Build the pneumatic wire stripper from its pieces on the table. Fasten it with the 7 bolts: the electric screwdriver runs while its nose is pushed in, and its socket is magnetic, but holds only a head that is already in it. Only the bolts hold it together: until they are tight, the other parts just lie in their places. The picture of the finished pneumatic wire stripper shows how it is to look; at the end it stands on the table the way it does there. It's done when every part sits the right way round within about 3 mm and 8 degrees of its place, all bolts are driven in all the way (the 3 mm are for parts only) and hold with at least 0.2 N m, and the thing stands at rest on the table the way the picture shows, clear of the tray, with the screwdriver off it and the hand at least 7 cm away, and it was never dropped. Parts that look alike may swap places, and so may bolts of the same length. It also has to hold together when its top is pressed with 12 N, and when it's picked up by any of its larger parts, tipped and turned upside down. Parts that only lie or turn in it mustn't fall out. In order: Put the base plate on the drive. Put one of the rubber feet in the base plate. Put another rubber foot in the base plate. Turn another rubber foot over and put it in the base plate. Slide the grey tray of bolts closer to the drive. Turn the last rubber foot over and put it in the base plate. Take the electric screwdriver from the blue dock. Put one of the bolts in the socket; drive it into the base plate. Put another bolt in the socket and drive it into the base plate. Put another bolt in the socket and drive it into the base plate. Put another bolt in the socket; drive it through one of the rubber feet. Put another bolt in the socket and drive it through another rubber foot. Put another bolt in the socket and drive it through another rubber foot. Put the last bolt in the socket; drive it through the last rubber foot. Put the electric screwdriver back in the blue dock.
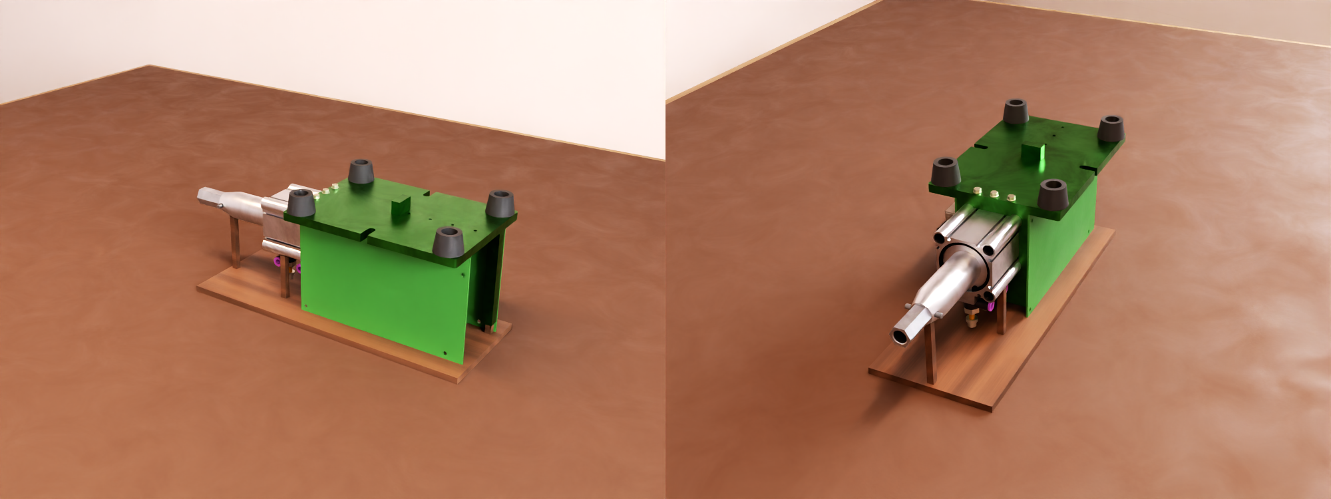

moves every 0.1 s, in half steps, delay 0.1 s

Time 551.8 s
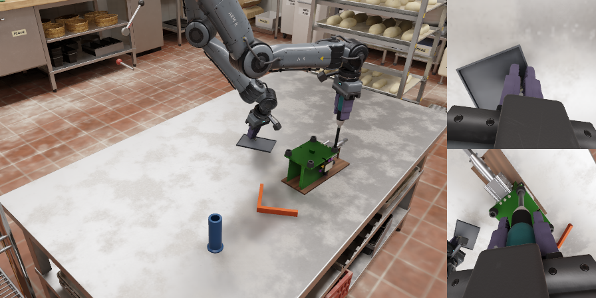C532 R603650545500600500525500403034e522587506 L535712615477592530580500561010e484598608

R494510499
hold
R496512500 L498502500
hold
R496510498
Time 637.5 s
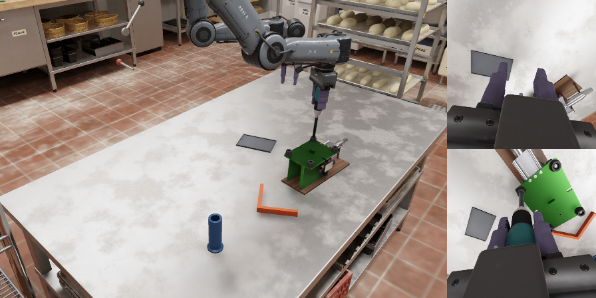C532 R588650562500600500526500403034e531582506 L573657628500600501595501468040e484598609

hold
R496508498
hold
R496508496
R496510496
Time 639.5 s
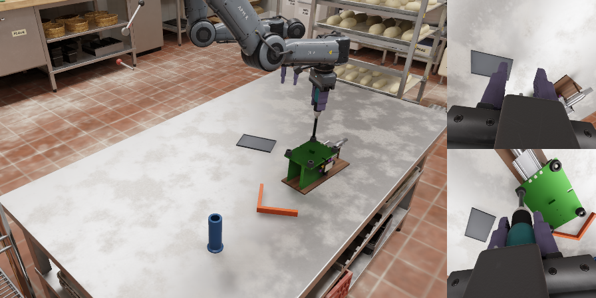C532 R588650562501600500526500403034e530582506 L573657628500600501595501468040e484598609

hold
hold
hold
R496510496
hold
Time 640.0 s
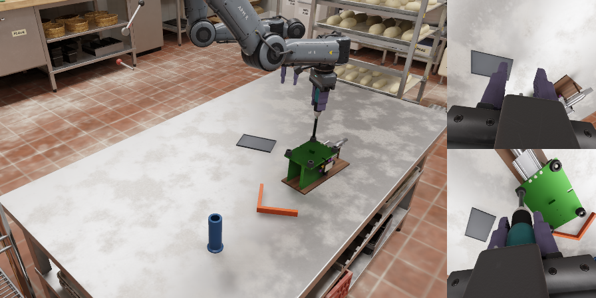C532 R588651562501600501526500403034e530582506 L573657628500600501595501468040e484598609

hold
hold
hold
hold
hold
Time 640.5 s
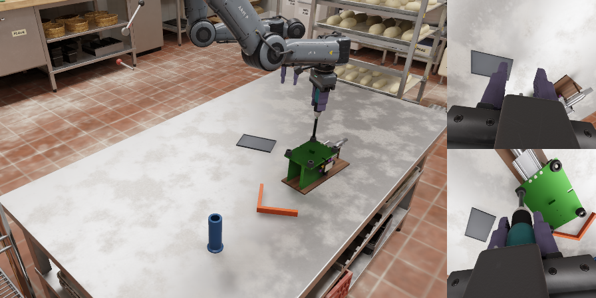C532 R588651562501600501526500403034e531582505 L573657628500600501595501468040e484598609

hold
hold
hold
R494510497
hold
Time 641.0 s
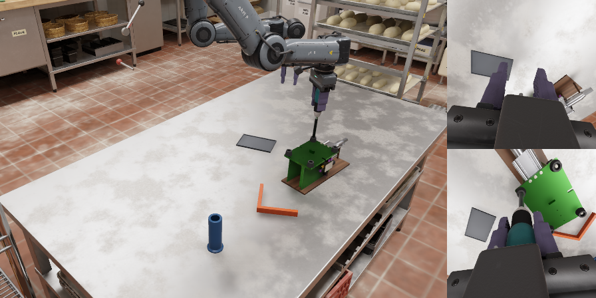C532 R588651562501600501526500403034e530582505 L573657628500600501595501468040e484598609

R496508496
hold
hold
R494510495
hold
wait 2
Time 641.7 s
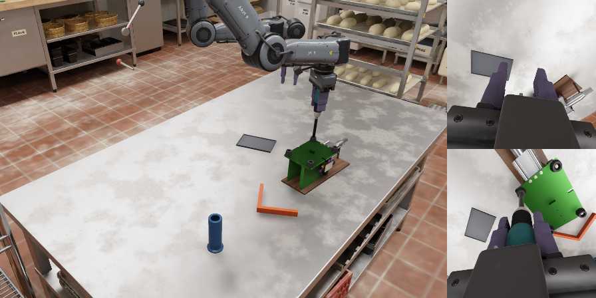C532 R588651562501600501526500403034e530582505 L573657628500600501595501468040e484598609

hold
hold
hold
hold
hold
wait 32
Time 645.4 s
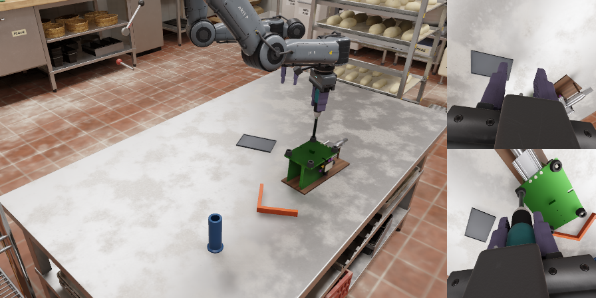C532 R588651562501600501526500403034e530582505 L573657628500600501595501468040e484598609

hold
hold
hold
hold
hold
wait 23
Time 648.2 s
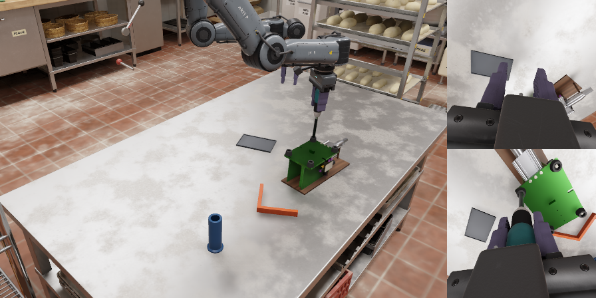C532 R588651562501600501526500403034e530582505 L573657628500600501595501468040e484598609

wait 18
R496510498e512492497
Re529480495
Re537476492
Re536474488
Re534474488
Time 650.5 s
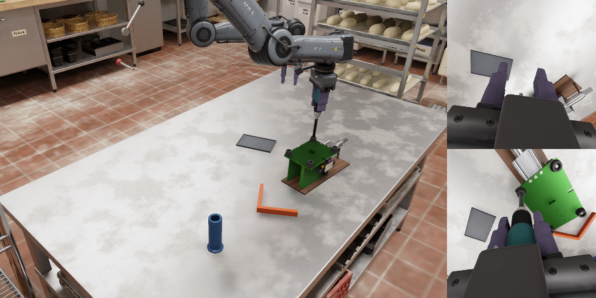C532 R588651562500600500526500403034e536578505 L573657628500600501595501468040e484598609

Re534472488
Re533472489
Re529472491
Re527472493
Re527472495
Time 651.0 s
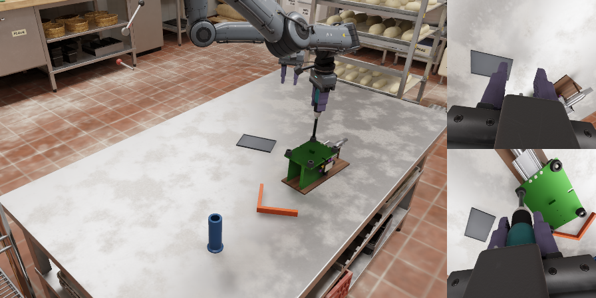C532 R588651562500600500526500403034e545570502 L573657628500600501595501468040e484598609

Re526472497
Re524470499
Re524468499
Re522468502
Re520468504
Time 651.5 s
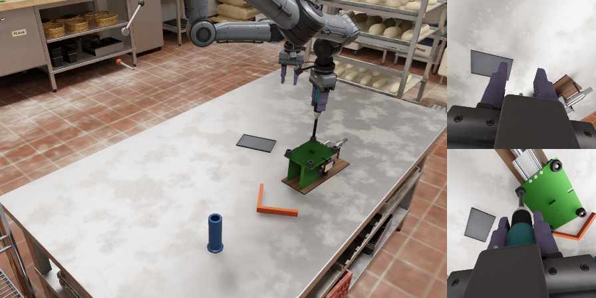C532 R588651562500600500526500403034e553561502 L573657628500600501595501468040e484598609

Re519466506
Re519466508
Re517466510
Re515464512
R496506498e513466513
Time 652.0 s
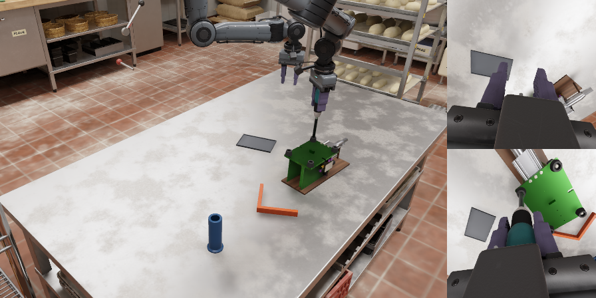C532 R588651562500600500526500403034e558551503 L573657628500600501595501468040e484598609

R496500498
R498492498
R500486498
R500476500
R502460500
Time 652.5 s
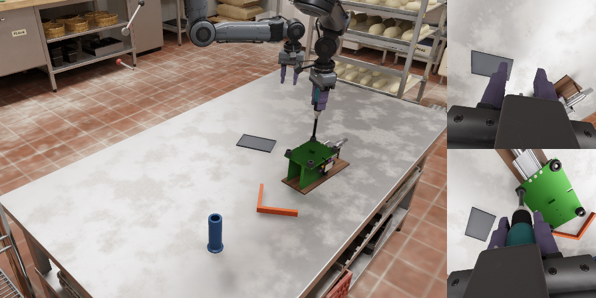C532 R588650562501600501526500403034e561545503 L572657628500600501595501468040e484598609

R502454500e513470491
R502452500
R500456500
R500468500
R500478500
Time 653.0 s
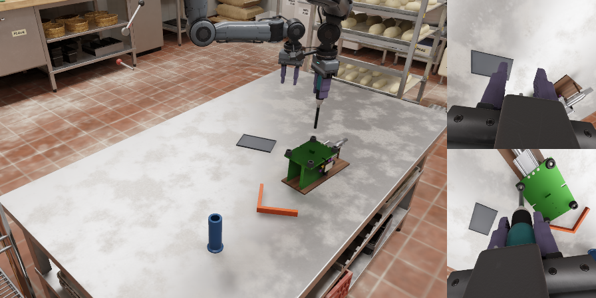C532 R588637562500600500526500403034e564538500 L573657628500600501595501468040e484598609

hold
R500496500
hold
hold
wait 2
B500500498
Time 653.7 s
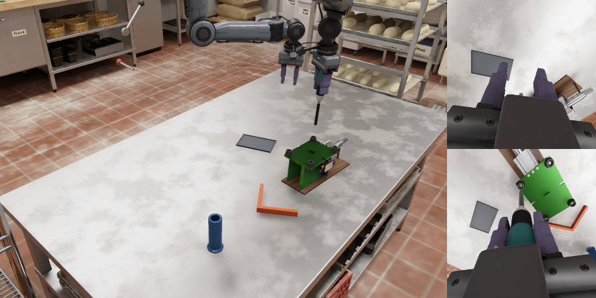C532 R588635562500600500526500403034e564537500 L573657628500600501595501468040e484598609

B500499492
B499498482
B498496471
B498495460
B498494451
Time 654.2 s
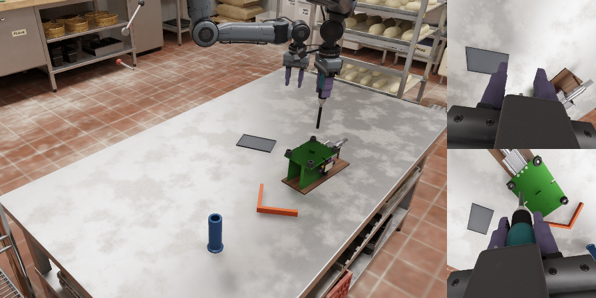C532 R588635551500600500517500402034e559537490 L579657617500600501592501460040e489598606

B497493443
B496492436
B496492431
B496491427
B496491424
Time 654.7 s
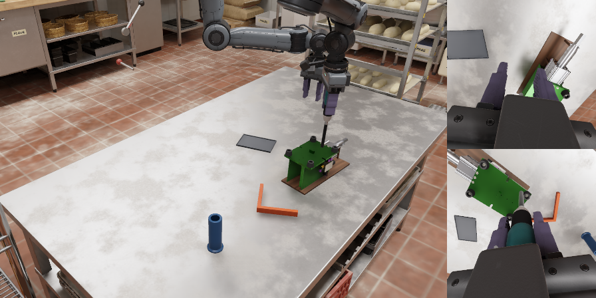C532 R585635520500600500495500400034e545537471 L590657588500600501581501441040e498598598

B496491422
B496491423
B496491425
B496491429
B497492433
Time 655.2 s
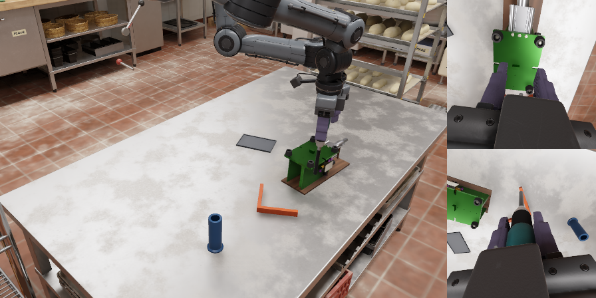C532 R570635483500600500466500406034e518537447 L595657546500600501560501420040e510598583

B497493439
B497493447
B498494456
B498496465
B499497475
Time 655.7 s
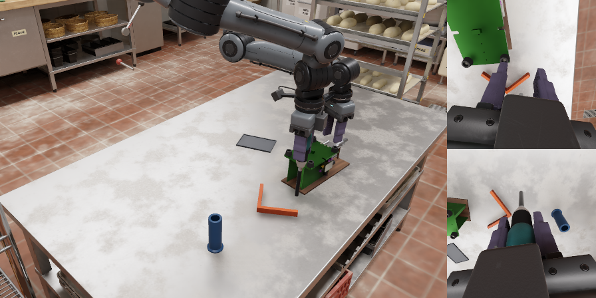C532 R553635460500600500448500415034e493537434 L590657516500600501542501409040e516598569

B499498486
hold
hold
hold
hold
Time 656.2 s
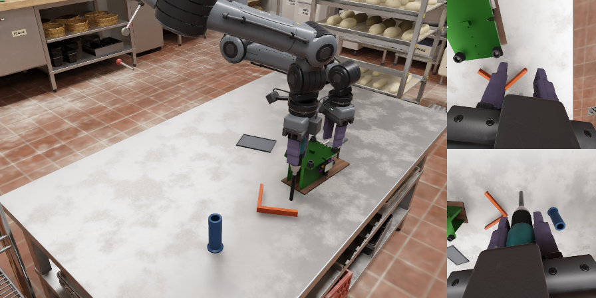C532 R550635457500600500445500417034e487537433 L589657512500600501539501408040e516598566

hold
hold
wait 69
R494498499
R480498500500498500500
R462500500500494500500
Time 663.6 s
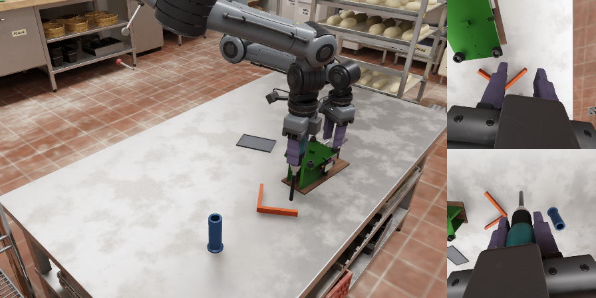C532 R548635456500600500445500417034e485537431 L589657511500600501539501408040e516598566

R440500500500490500500
R422500498500490500500
R410504498500488500500
R405510500502486502500
R407518500502488502500e444506462
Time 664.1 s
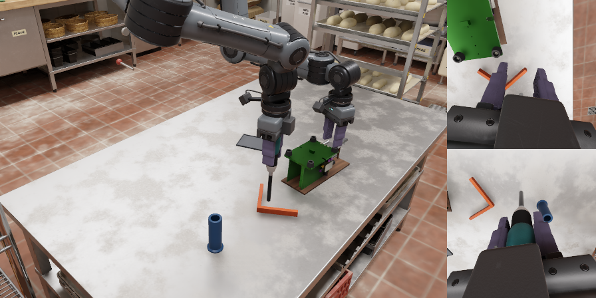C532 R531636456501600499452500412034e474538420 L589657511500600501539501408040e516598566

R412526499500488500500
R416530499500488500500
R423532502500490502500
R437528503500492502500
R449520503500492500500
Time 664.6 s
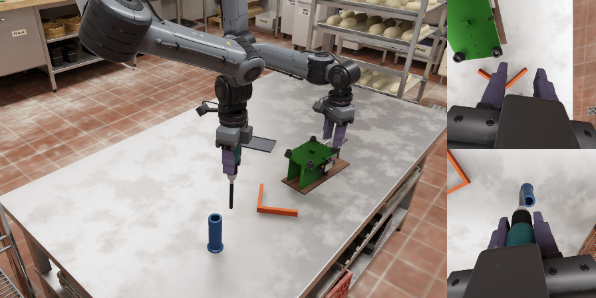C532 R507643456500600500462500407034e459542412 L589657511500600501539501408040e516598566

R464514502e479502492
R480508500500498500500
R494502499
hold
hold
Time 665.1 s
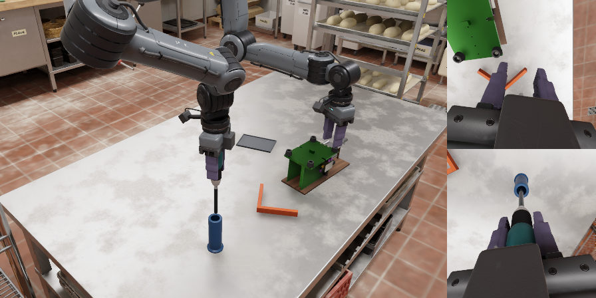C532 R499647457500600500466500406034e453543410 L589657511500600501539501408040e516598566

hold
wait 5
R500508498
R498524498
R498540500
R498550502
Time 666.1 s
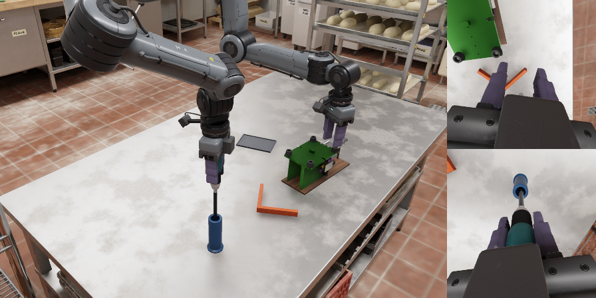C532 R499651456500600500466500406034e453545411 L589657511500600501539501408040e516598566

R500556502
R500558502e506528517
R500558500
R502556498
R498550500
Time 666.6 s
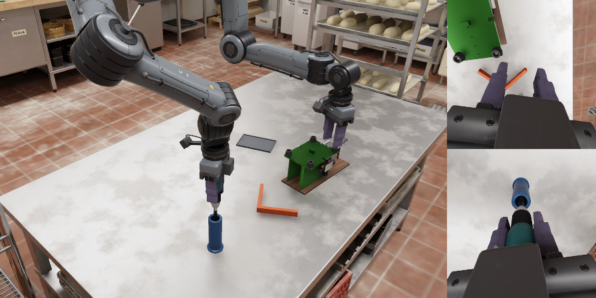C532 R499667456500600499466499406034e454553415 L589657511500600501539501408040e516598566

R498540500
R498530498
R500524500e507508509
R500518500
R500516498500500500528
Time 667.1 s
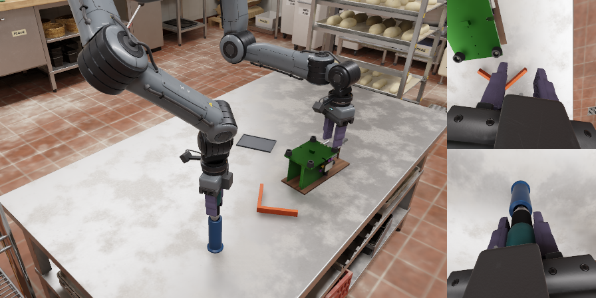C532 R498677456500600500466500406034e455559419 L589657511500600501539501408040e516598566

R498512498
hold
hold
R498502498
hold
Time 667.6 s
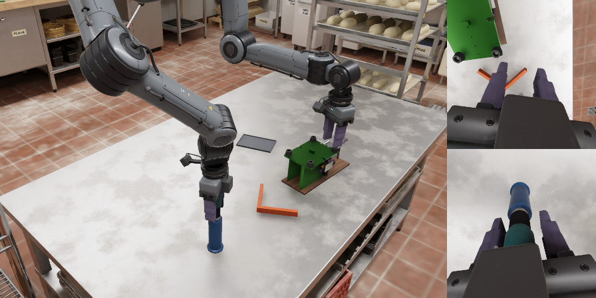C532 R498679456500600500466500406062e455560420 L589657511500600501539501408040e516598566

hold
hold
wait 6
R500490500
R502476500
R502460498
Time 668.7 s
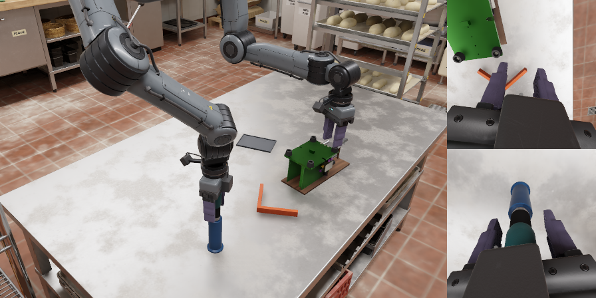C532 R498677456500600500466500406062e455559419 L589657511500600501539501408040e516598566

R500446498
R498438498e496466477
R498436500
R500442502
R500452502
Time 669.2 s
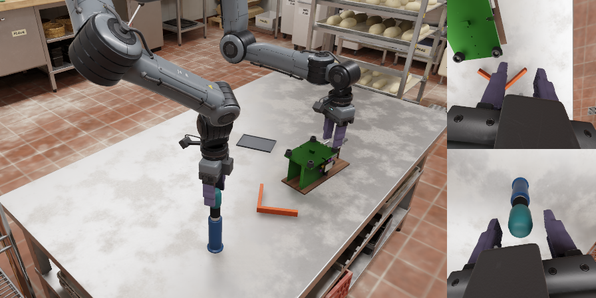C532 R498663456500600500466500406062e453552414 L589657511500600501539501408040e516598566

R500464500
R500474500
R500486500
hold
hold
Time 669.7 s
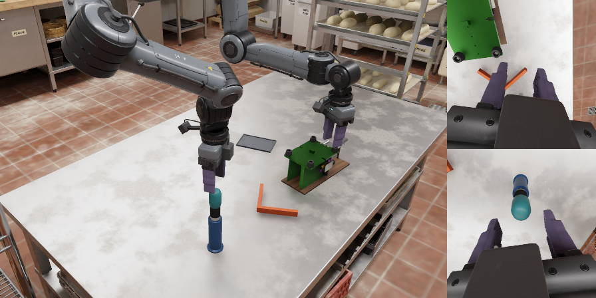C532 R498654456500600500466500406062e452548412 L589657511500600501539501408040e516598566

hold
hold
hold
hold
hold
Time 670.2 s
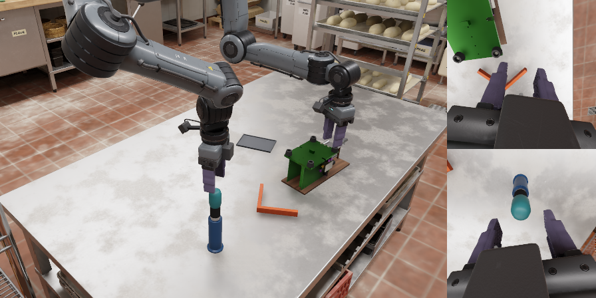C532 R498654456500600500466500406062e452548412 L589657511500600501539501408040e516598566

hold
hold
hold
hold
hold
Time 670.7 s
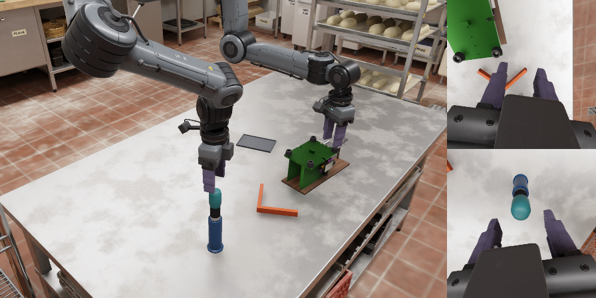C532 R498654456500600500466500406062e452548412 L589657511500600501539501408040e516598566

done
